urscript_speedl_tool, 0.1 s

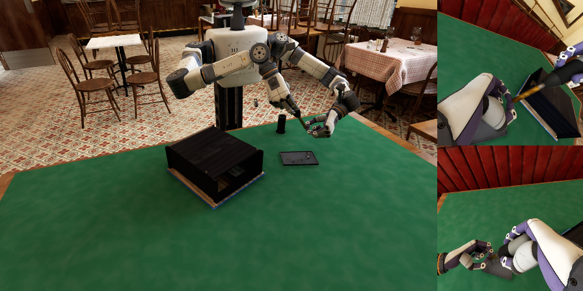R 258 407 860, 59 79 18, -6 26 -96, 25, tips 15 23 124, 24 61 126, 7 65 126, -10 43 56, -22 42 51. L 325 527 888, -93 36 10, 2 -22 98, 0, tips 18 -39 106, 19 -52 108, 7 -44 64, -10 -43 57, -21 -41 52. Base. Camera 1441, -2 55 83, 100 4 0

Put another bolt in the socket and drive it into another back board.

speedl(in_tool([0.000, 0.000, 0.000, 0.00, 0.00, 0.00]), a=5) # right
rq_move(228) # right
set_thumb([0.000, 0.000, 0.000]) # right
set_index([0.000, 0.000, 0.000]) # right
set_middle([0.000, 0.000, 0.000]) # right
set_ring([0.000, 0.000, 0.000]) # right
set_little([0.000, 0.000, 0.000]) # right
speedl(in_tool([-0.014, 0.003, -0.001, 0.00, 0.00, 0.00]), a=5) # left
rq_move(254) # left
set_thumb([0.000, 0.000, 0.000]) # left
set_index([0.000, 0.000, 0.000]) # left
set_middle([0.000, 0.000, 0.000]) # left
set_ring([0.005, 0.000, 0.012]) # left
set_little([-0.004, 0.000, 0.010]) # left
set_base([0.000, 0.000, 0.00])
